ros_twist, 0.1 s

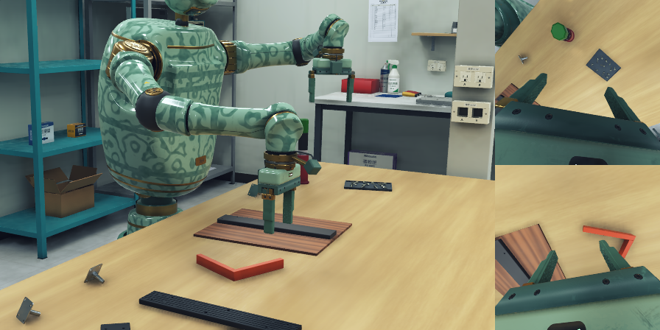R 592 -420 90, 0 -1 -100, -3 -100 1, 80. L 437 306 282, 0 -1 -100, 76 65 -1, 110. Base. Camera 1165 -1729 502, -44 88 -20, 89 45 2

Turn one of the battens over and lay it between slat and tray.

right_twist: {linear: {x: 0.000, y: 0.000, z: 0.000}, angular: {x: 0.00, y: 0.00, z: 0.00}}
right_gripper: {position: 0.080}
left_twist: {linear: {x: 0.000, y: 0.000, z: 0.000}, angular: {x: 0.00, y: 0.00, z: 0.00}}
left_gripper: {position: 0.110}
cmd_vel: {linear: {x: 0.000, y: -0.228}, angular: {z: 0.00}}
